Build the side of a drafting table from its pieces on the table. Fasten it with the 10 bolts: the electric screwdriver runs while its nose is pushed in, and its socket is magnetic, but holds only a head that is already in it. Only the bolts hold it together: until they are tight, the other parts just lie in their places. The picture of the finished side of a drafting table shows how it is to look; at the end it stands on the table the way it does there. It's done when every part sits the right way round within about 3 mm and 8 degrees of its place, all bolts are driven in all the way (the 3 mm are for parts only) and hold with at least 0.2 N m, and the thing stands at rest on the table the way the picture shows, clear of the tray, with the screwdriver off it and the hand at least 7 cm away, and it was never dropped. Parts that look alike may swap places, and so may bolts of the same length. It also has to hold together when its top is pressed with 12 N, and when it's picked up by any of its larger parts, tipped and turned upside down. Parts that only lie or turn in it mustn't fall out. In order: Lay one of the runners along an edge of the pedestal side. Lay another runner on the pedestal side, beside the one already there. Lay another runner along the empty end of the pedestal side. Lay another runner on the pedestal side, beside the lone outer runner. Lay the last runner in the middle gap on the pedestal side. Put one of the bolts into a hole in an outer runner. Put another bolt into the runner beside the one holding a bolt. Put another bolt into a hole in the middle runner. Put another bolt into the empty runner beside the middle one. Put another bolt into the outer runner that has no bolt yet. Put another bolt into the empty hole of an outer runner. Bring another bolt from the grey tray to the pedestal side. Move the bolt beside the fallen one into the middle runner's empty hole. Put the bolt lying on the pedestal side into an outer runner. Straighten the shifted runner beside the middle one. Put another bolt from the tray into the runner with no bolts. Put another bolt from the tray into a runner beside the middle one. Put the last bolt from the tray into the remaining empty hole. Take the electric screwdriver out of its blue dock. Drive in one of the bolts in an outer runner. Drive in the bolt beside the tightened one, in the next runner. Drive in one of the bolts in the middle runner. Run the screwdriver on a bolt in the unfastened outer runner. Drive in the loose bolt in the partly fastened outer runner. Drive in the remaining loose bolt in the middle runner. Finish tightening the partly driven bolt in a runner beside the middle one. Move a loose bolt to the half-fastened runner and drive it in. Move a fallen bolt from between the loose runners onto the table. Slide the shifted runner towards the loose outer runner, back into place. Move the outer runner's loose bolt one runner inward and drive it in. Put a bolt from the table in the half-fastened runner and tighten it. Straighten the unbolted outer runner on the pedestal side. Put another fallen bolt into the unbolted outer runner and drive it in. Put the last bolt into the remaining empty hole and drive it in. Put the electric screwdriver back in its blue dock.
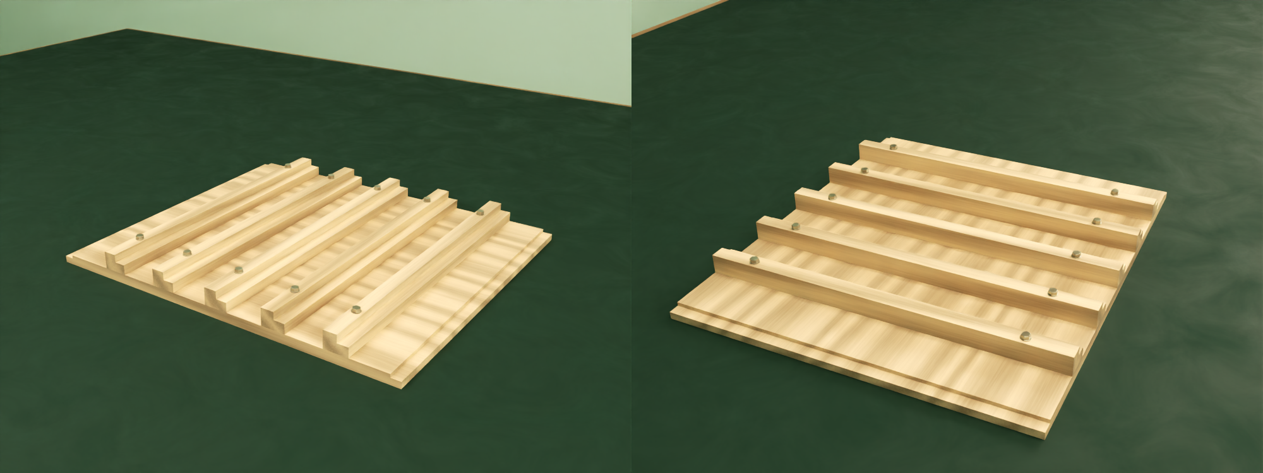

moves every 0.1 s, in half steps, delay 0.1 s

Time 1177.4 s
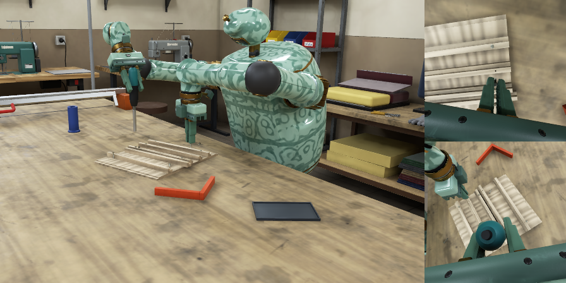C515 R439554602535580451419499442030e430544692 L484591587498600506557506418006e534533532

L502508503
hold
hold
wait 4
L503498501
hold
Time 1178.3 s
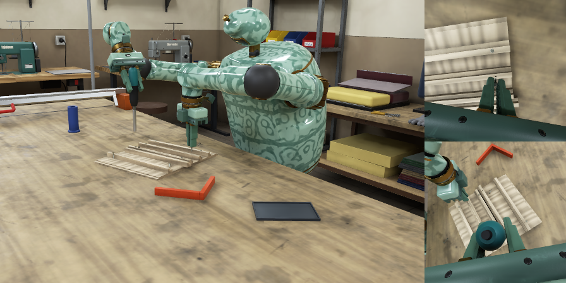C515 R439554602535580451419499442030e430544692 L484594588499600506557506418006e533534531

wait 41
L500500500
L501502502
L501506502
L501508502
L501508502
L501506502
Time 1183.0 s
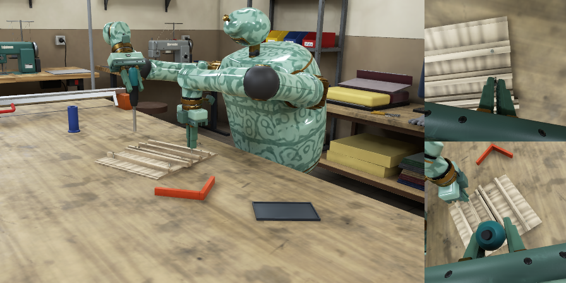C515 R439554602535580451419499442030e430544692 L484595588499600506557506418006e533535531

hold
L500502500
hold
L503502501
L503502501
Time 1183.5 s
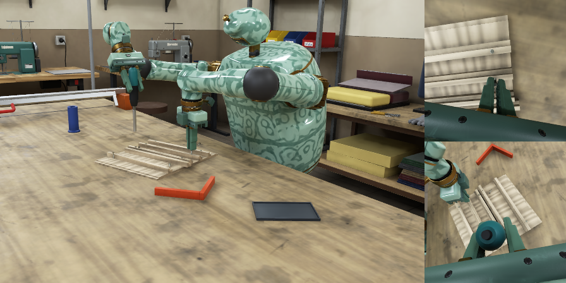C515 R439554602535580451419499442030e430544692 L484596588499600506557506418006e533536531

L501502502
hold
L500500500
L502500499
hold
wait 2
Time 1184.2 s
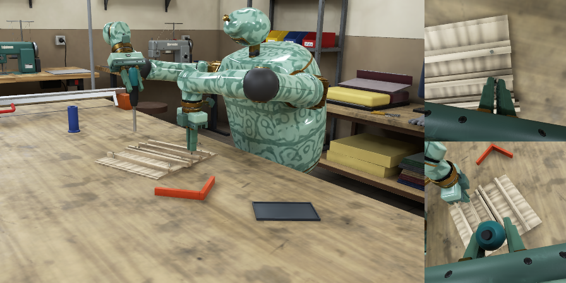C515 R439554602535580451419499442030e430544692 L484597588499600507557506418006e533536531

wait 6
L501500502
hold
L501502502
hold
L503502501
L503502501
hold
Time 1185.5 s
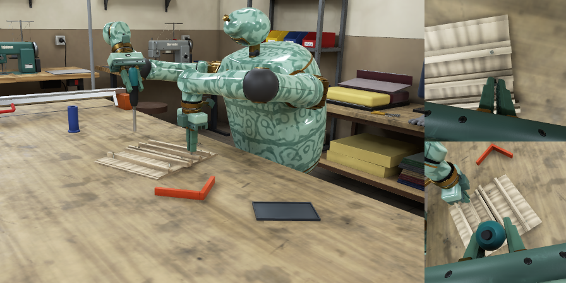C515 R439554602535580451419499442030e430544692 L484598588499600506557506418006e533536531

L503500501500500500506
hold
L500500500
L500500500
hold
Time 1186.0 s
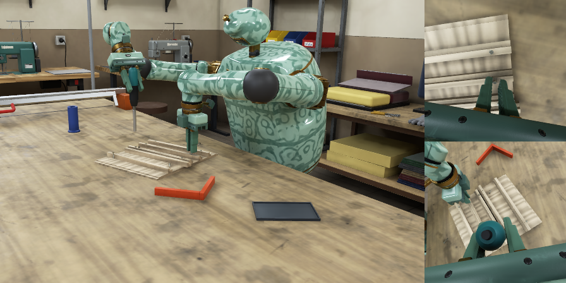C515 R439554602535580451419499442030e430544692 L484598588499600506557506418012e533537531

hold
L501498502500500500504
hold
L501494502
L501484502500500500497
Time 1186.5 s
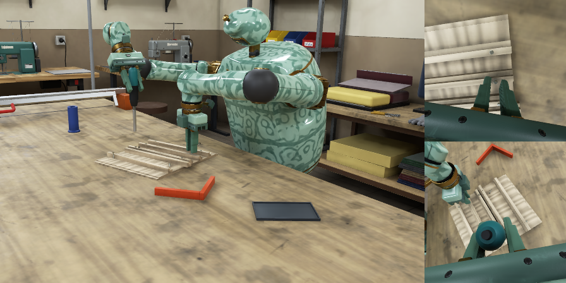C515 R439554602535580451419499442030e430544692 L484598588499600507557506418016e532537531

L503474501
L502464499
L502460499
L501466502
L502478503
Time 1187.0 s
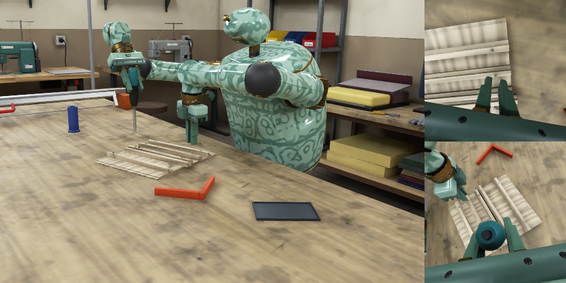C515 R439554602535580451419499442030e430544692 L484590588499600507557506418013e533533532

L501490502
hold
hold
L503498501
hold
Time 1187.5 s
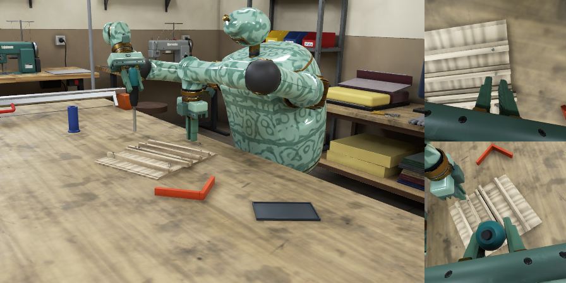C515 R439554602535580451419499442030e430544692 L484589588499600507557506418013e534531532

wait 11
L500498500500498500500
L498498501504494499500
L496500501508490497503
L492502498516482494500
L484502498523474492492
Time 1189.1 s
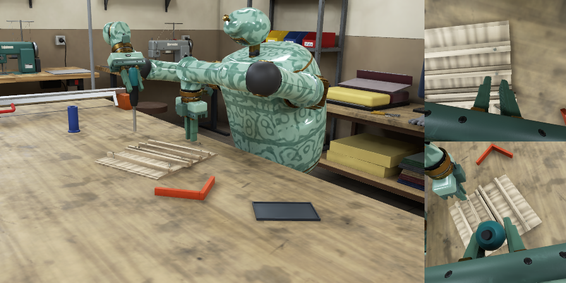C515 R439554602535580451419499442030e430544692 L484589588500599510561508421016e534532531

L478500496532468486500
L475500495537462483494
L472500495540456478500
R506498498 L471500496541456475500
R517498496 L469500494539458472500
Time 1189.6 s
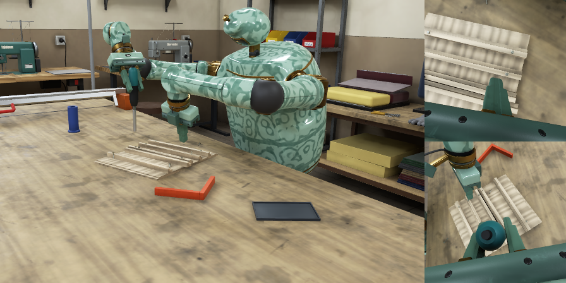C515 R439554602535580451419499442030e430544692 L477590586507591542586516451000e536543528

R530498492 L472498495536462471500
R548500485 L475498495531468474500
R565500478 L481498496525476480500
R580502473 L489498498517484486500
R591504467 L494498499509490492500
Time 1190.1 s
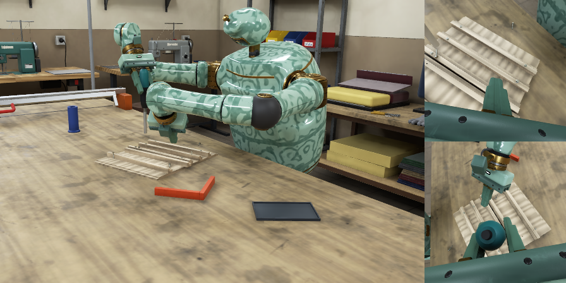C515 R451555597535580451419499442030e430545689 L471590584510573568598505481000e535553529

R596504467
R599502467
R597502469 L501498502500500500500
R591502470
R577502475
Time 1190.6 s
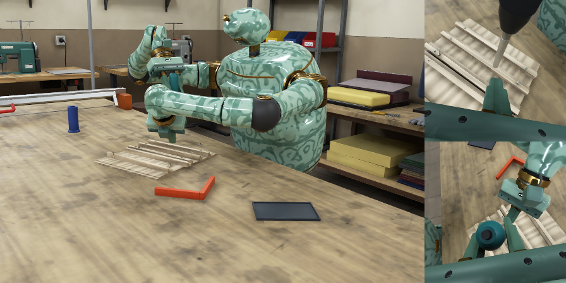C515 R476557588535580451419499442030e431546676 L470590584510571570599502484000e535554529

R562500480
R542498487
R524498493
R512498499
hold
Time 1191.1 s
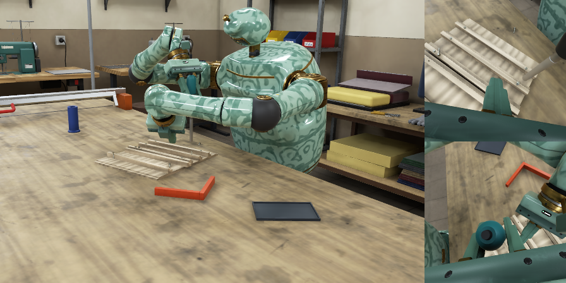C515 R488557584535580451419499442030e434545666 L470590584510571570599502484000e535554529

hold
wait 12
R503500501 L501502502
R503508501 L502512499
R501518502 L502522499
R501524502 L502532499
